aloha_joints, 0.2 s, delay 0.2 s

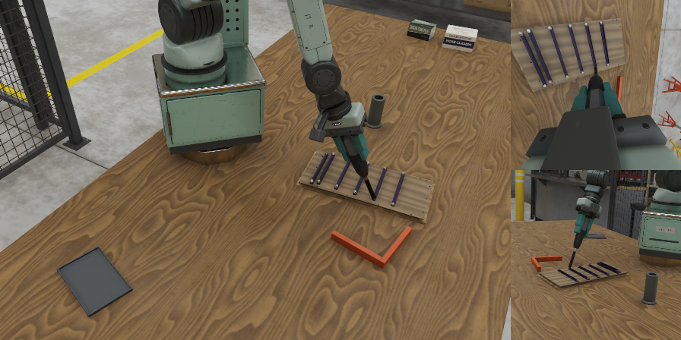R joints -23 36 17 131 -44 -9 -62, 312 280 154, 13 42 -90, 59 70 41, 30. Camera 1068 -147 809, -74 19 -65, 24 97 1
[-0.401, 0.629, 0.293, 2.280, -0.775, -0.152, -1.081, 0.32]

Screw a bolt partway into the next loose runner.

[-0.281, 0.633, 0.498, 2.202, -0.798, 0.103, -1.041, 0.00]
